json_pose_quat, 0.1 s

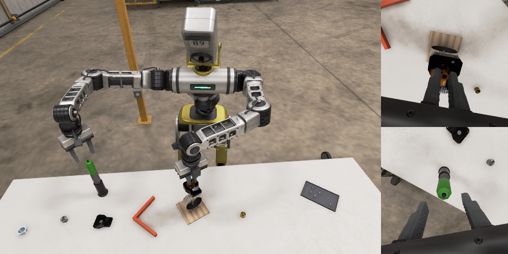R 442 -467 273, 1 -1 -100, 79 -61 1, 56. L 500 -29 212, -3 -1 -100, -53 85 1, 13. Base. Camera 1024 25 944, -75 -7 -65, -7 100 -3
{"right": {"position": [0.442, -0.467, 0.273], "rotation": [0.004, 0.898, 0.440, 0.002], "gripper": 0.056}, "left": {"position": [0.500, -0.029, 0.212], "rotation": [0.017, 0.274, -0.962, 0.000], "gripper": 0.013}, "base": [0.000, 0.000, 0.000]}

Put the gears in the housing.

{"right": {"position": [0.441, -0.467, 0.273]}, "left": {"position": [0.500, -0.028, 0.210], "rotation": [0.016, 0.274, -0.962, 0.001], "gripper": 0.000}}
